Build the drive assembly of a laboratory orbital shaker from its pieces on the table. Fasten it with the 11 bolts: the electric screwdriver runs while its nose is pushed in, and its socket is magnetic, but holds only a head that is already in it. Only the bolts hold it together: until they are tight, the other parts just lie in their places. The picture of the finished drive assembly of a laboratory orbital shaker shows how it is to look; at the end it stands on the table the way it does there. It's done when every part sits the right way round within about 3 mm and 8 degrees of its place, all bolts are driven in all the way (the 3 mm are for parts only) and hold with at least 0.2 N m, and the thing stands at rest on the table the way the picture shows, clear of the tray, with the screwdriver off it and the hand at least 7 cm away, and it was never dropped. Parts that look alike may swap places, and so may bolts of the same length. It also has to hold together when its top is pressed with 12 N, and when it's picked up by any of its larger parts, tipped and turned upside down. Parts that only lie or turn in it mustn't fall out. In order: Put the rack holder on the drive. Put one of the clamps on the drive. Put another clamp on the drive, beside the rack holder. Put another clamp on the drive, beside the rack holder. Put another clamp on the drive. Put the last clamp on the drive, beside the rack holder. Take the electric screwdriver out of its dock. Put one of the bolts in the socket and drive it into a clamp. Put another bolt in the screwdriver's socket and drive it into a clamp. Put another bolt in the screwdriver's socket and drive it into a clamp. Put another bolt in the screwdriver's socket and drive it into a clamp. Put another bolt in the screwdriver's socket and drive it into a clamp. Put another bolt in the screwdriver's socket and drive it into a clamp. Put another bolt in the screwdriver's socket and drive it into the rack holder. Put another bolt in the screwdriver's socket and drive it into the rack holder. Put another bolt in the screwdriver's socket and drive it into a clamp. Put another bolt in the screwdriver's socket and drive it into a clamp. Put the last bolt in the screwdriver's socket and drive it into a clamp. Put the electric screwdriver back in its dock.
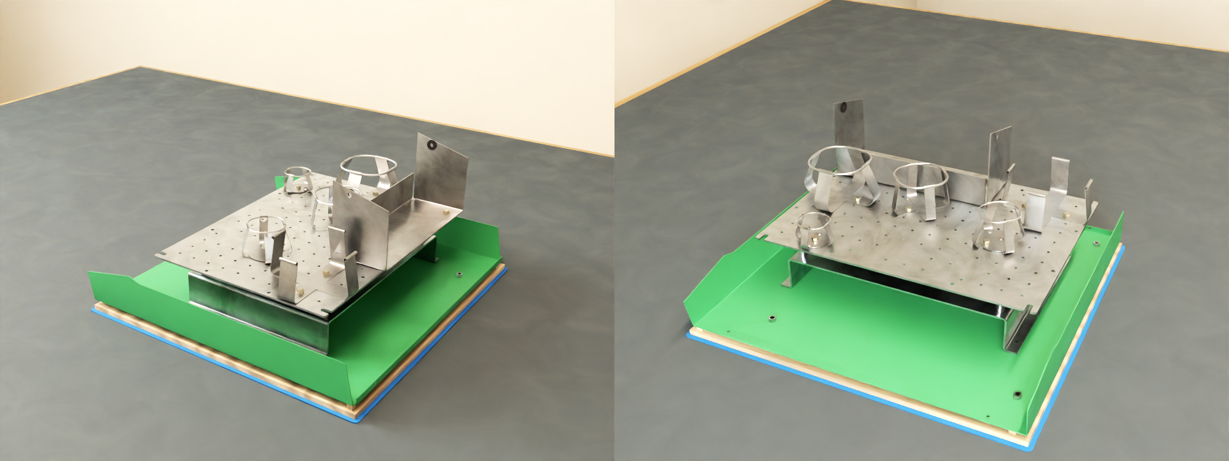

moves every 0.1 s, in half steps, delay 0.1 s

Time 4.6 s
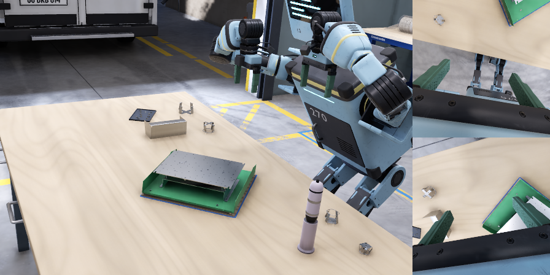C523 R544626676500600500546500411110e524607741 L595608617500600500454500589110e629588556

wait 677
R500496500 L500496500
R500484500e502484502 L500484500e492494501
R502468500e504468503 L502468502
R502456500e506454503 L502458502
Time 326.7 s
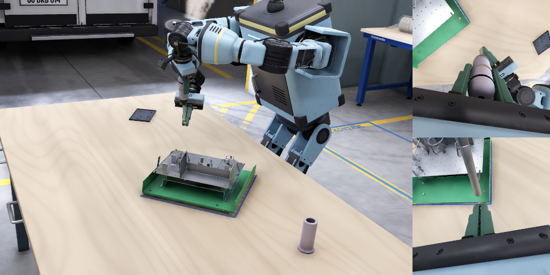C523 R490665671490567427401497512002e471599778 L488625654505593537456469584036e559582615

L503508508
L503510508
R500498500 L503508506
L501504504
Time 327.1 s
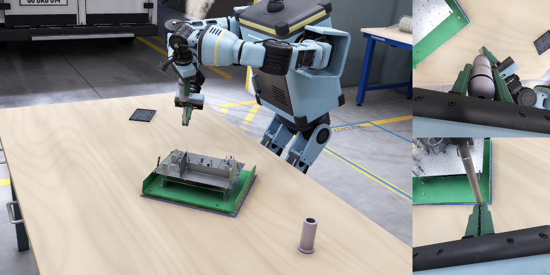C523 R490665671490567427401497512002e471599778 L488628656505593537456469584036e559583615

L500502502
L500502502
L502502502
hold
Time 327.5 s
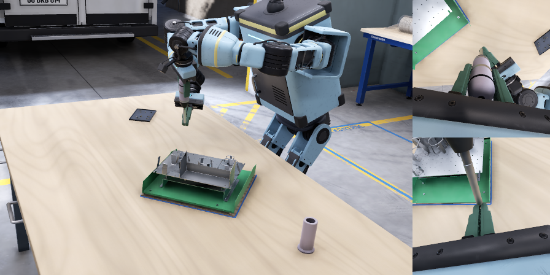C523 R490665671490567427401497512002e471599778 L488628656505593537456469584036e559583615

L500502500
L500502500
hold
hold
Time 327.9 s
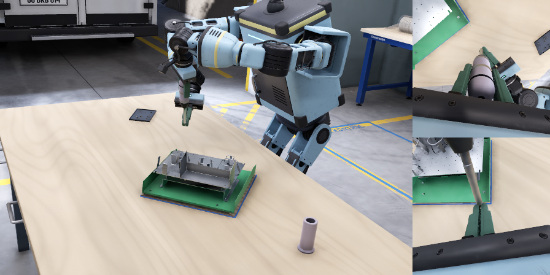C523 R490665671490567427401497512002e471599778 L488629656505593537456469584036e559584615

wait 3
L500502502
L501506504
L501508504
L501508504
L501508504
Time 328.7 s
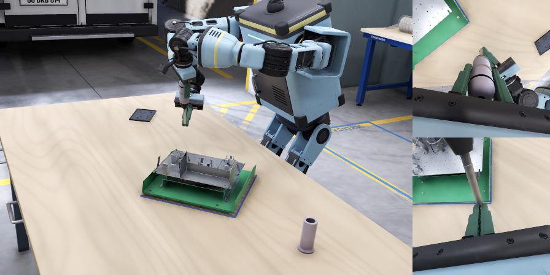C523 R490666671490568427401497512002e471599778 L488629656505593537456469584036e559584615

L503506506
hold
L503504504
hold
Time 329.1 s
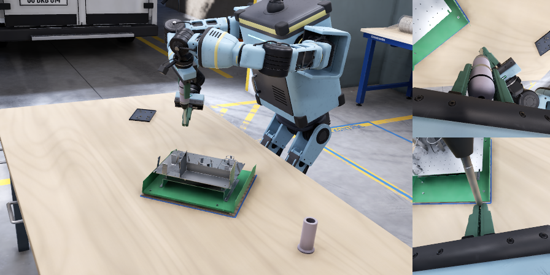C523 R490666671490568427401497512002e471599778 L489630657505593536456469584036e560584615

L500504502
L500500502
L502498502
L502496500
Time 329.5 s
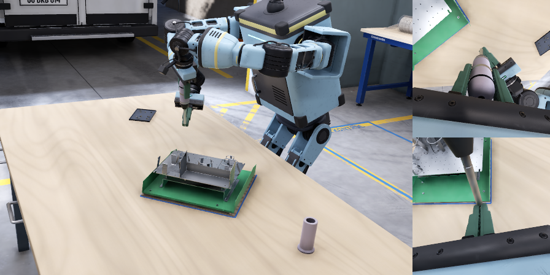C523 R490666671490568427401497512001e471599778 L489630656505593536456469584036e560584615

L500496500
hold
L500498502
hold
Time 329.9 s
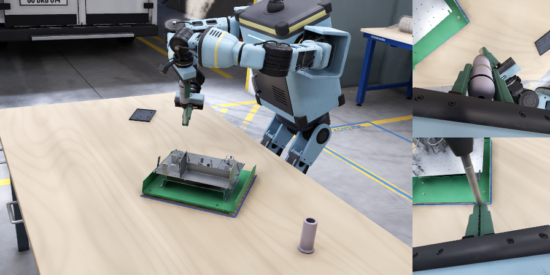C523 R490665671490567427401497512001e471599778 L488629656505593536456469584036e560584615

hold
hold
hold
hold
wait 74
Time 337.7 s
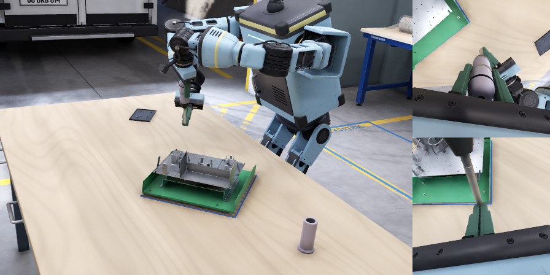C523 R490665671490567427401497512001e471599778 L489629656505593536456469584036e560584615

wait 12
R500500500500500500514
R500500500500500500511
hold
hold
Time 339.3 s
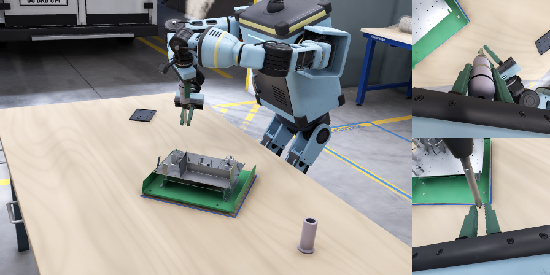C523 R490665670490567427401497511012e471599778 L489629656505593537456469584036e560584615

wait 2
R500500502 L500496498
R501494506 L499492496
R502488512500500500497 L499484492
R501484520 L498478482
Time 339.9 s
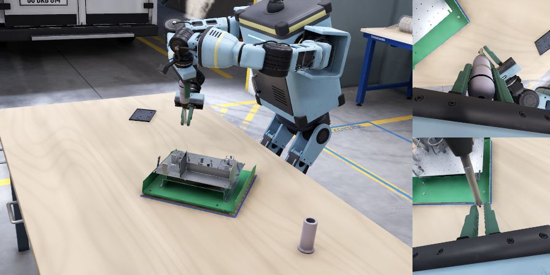C523 R490664671490567427401497512011e471598779 L488628656505593537456469584036e560583615

R498486531502500502500 L496478470496500501500
R487496540506498503500 L499482450490500501500
R477508552512494502500 L501486429486500500500e509480495
R470514566517492504500e495450535 L495488414484498500500
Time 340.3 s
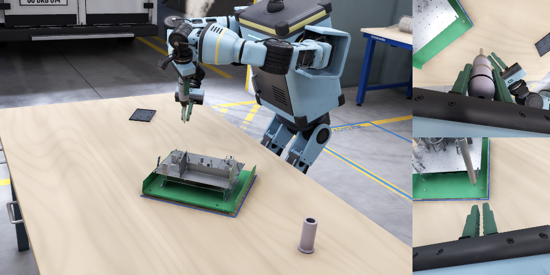C523 R488663679490569429401496510008e469594786 L488625647505595532456473586036e561580614

R464518581521490507500 L491488404482498502500
R458518592523490509500 L491486404482498502500
R457526599525488507500e502474560 L496494406482498500500
R455522599525488507500e505492572 L497494404480498503500
